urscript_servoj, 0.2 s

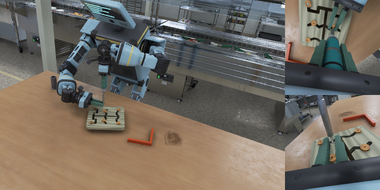R joints 84 6 -62 59 -50 65 -88, 515 134 102, -33 93 -13, 94 34 0, 12. L joints 127 33 -81 98 98 -101 4, 512 142 242, 0 -1 -100, -89 -47 0, 30. Torso joints 369. Base. Camera 1470 762 838, -81 -32 -50, -42 90 11
servoj([1.4645, 0.0983, -1.0787, 1.0248, -0.8750, 1.1418, -1.5279]) # right
rq_move(226) # right
servoj([2.2214, 0.5683, -1.4167, 1.7018, 1.7129, -1.7707, 0.0702]) # left
rq_move(185) # left
set_torso([0.369])
set_base([0.000, 0.000, 0.0000])

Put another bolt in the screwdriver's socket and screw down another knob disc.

servoj([2.2224, 0.5681, -1.4159, 1.7018, 1.7136, -1.7715, 0.0705]) # left
rq_move(252) # left
